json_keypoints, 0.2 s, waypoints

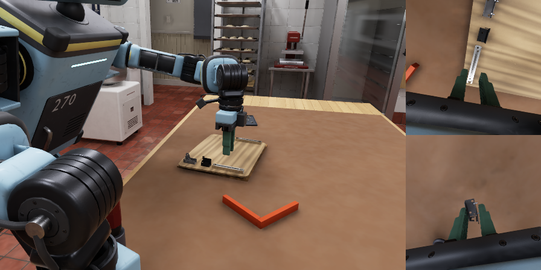R 505 -575 75, -1 -1 -100, -36 -93 1, 21. L 563 42 84, 0 0 -100, 16 99 0, 23. Base. Camera 664 -768 426, -20 92 -35, 98 22 2
{"right": {"points": [505.6, -573.5, 194.8, 512.1, -555.9, 74.5, 497.2, -594.0, 75.1]}, "left": {"points": [563.1, 42.2, 204.3, 566.7, 63.1, 84.2, 559.6, 20.6, 84.4]}, "base": [0.0, 0.0, 0.000]}

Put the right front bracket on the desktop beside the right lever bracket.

{"right": {"points": [505.8, -574.5, 239.1, 511.5, -558.3, 118.8, 497.8, -593.7, 119.4]}, "left": {"points": [562.7, 42.5, 203.9, 566.6, 63.1, 83.8, 559.6, 20.6, 84.0]}, "base": [-0.1, -0.3, 0.000]}
